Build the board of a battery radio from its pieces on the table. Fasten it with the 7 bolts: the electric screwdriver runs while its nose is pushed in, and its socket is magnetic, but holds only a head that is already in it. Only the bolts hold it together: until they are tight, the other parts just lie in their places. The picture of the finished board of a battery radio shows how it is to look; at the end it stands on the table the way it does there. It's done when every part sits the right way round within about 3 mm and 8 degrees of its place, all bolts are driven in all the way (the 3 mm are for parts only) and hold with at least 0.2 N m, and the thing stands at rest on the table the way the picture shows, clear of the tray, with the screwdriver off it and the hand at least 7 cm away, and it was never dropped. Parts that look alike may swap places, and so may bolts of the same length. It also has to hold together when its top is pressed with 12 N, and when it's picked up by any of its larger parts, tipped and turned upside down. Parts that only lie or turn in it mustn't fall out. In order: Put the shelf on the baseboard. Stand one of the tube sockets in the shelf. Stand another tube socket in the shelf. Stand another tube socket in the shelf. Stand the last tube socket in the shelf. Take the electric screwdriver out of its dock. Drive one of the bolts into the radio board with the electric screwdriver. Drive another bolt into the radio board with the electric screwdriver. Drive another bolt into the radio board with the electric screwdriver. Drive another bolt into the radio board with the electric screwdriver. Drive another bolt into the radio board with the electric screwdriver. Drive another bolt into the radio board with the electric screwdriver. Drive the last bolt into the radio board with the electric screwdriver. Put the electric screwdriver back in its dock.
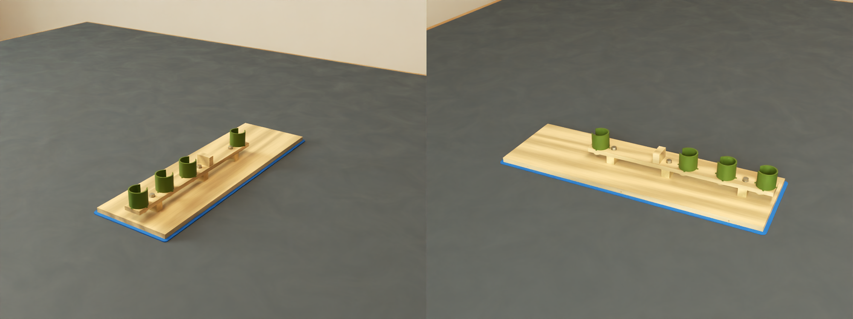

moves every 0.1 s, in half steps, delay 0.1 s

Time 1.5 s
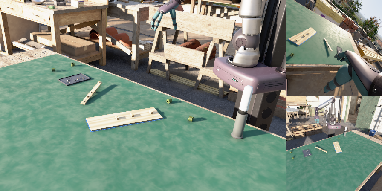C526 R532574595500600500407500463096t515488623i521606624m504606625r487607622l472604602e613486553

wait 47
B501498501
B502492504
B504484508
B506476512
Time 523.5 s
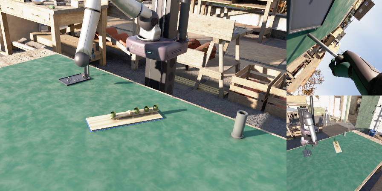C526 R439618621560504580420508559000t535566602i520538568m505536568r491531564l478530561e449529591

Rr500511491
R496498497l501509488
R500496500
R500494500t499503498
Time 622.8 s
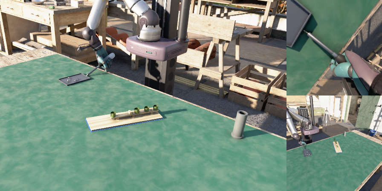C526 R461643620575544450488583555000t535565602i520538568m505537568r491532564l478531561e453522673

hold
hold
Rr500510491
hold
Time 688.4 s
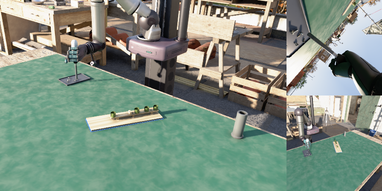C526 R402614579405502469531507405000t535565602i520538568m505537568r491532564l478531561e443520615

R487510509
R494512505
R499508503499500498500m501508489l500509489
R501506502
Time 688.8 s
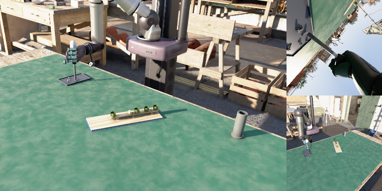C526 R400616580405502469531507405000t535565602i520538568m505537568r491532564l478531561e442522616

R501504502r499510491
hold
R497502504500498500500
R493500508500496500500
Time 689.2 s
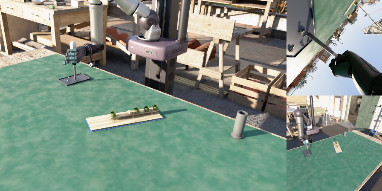C526 R400617580405502469531506405000t535565602i520538568m506537568r491532564l478531561e441523616

R488500511500494500500m500508488
R484500513502492499500
R483500511500488500500
R480498510500484500500
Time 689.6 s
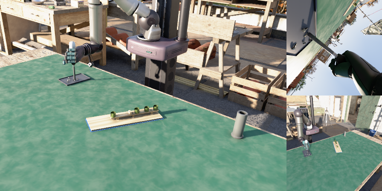C526 R399617581406502467533506406000t535565602i520538568m506537568r491532564l478531561e441523616

R481500507500480500500l500509488
R479500504500476500500m499508489
R483500498500472500500
R483500493500468500500
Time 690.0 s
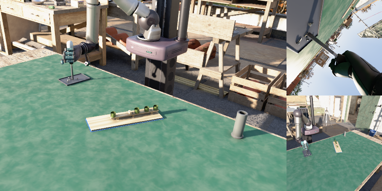C526 R396617582409502458542506409000t535565602i520538568m506537568r491532564l478531561e440524618

R485498488500462500500r500510491
R484498486499460503500l501509488
R485498485499460503500
R485500483499462503500
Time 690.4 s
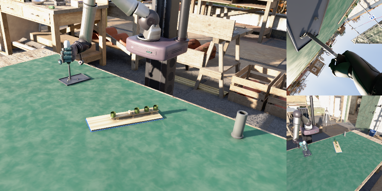C526 R393617580419503442558506419000t535565602i520538568m505537568r491532564l478531561e439526618

R485500483500470500500
R483498484500476500500m500508489
R481498485500484500500r499510491
R482498487499488503500
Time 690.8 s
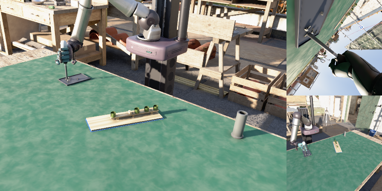C526 R391617577430503429571506430000t535565602i520538568m505537568r491532564l478531561e437529618

R481498490499492503500
R483498493
R484498495
R486498498
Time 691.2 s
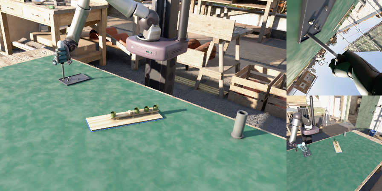C526 R388617575434503425575506434000t535565602i520538568m505537568r491532564l478531561e436531617

R488498499m501508489r498510492
R489498501t498503498l500509488
hold
R496498500
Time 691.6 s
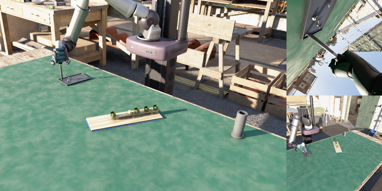C526 R386617574434502425575506434000t535565602i520538568m506537568r491532564l478531561e436532617

R498498501
R501496502r499510491
R501492502
R506488499502496504500m500508488
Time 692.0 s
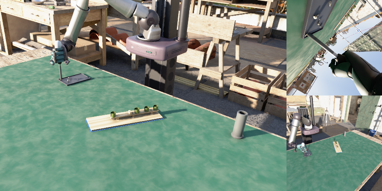C526 R385617574434502425575506434000t535565602i520538568m506537568r491532564l478531561e435532617

R519488493506486512500t499502499
R533492485513478520500i501508489
R546496481518470527500
R553500480522468529500m499508489
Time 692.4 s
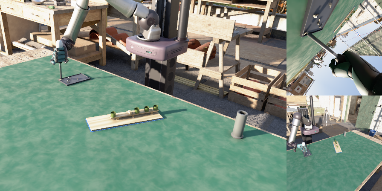C526 R388616573439501421579513440000t535565602i520538568m506537568r491532564l478531561e436531616

R555502481523466531500
R554506483523466531500
R553510486523464531500
R554514490523464531500
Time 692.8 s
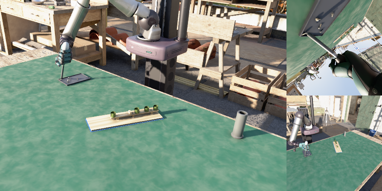C526 R397617569454501411584533457000t535565602i520538568m505537568r491532564l478531561e439528611

R554514492523464531500t499503498
R555516494523466531500i501508488
R555518497523466531500
R552522500523466531500m500508488
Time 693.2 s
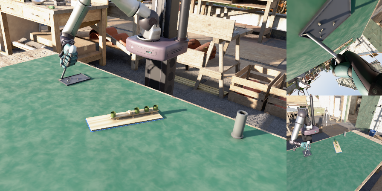C526 R405620568470506405583551477000t535565602i520538568m505537568r491532564l478531561e443525606

R552524505523466531500
R551524507523466531500
R548524511523466531500
R547526512523466531500
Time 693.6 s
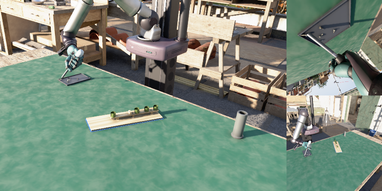C526 R414624568486513402575566498000t535565602i520538568m505537568r491532564l478531561e447523601

R541528515523468531500
R541530515524468528500m501508489l500508487
R540532516524468528500
R539532518522468529500
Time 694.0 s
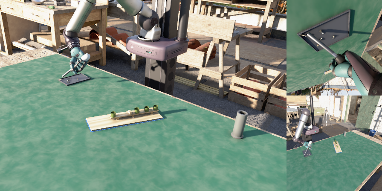C526 R421629570500523403562576518000t535565602i520538568m506537568r491532564l478531561e451521596

R536534522522468529500r500510491
R533536526522468529500l500509488
R528536528522468529500
R524532526521470527500m500508489
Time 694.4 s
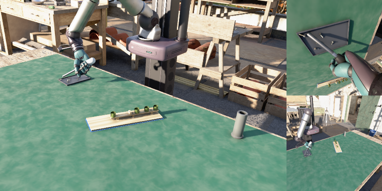C526 R426635573512535407545582536000t535565602i520538568m506537568r491532564l478530561e455519592

R516522519
Rr499510492
R505504506505496504500
R502500504l501509488
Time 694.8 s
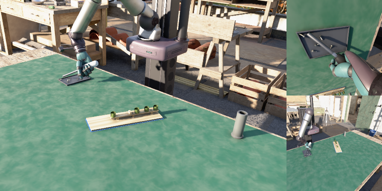C526 R429639576518542411533583546000t535565602i520538568m506537568r491532564l478530561e458519589

Rm499508489
R501498502503500501500
Rr498510492
hold
hold
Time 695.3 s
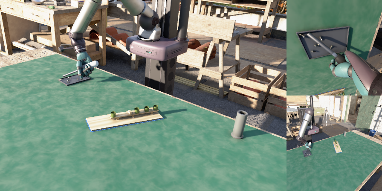C526 R429639576518543412532582547000t535565602i520538568m505537568r491532564l478531561e458519589

hold
hold
hold
Rm500508489
hold
Rr499510491
hold
hold
hold
hold
Rl500509489
hold
Rm501508489
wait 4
Rr500510492
Rm500508489
hold
hold
Rr499510491
hold
Rm499508488l501509488
hold
hold
hold
Ri502507487r498510491
hold
Rl500509488
hold
R503500501506494499500t499503498
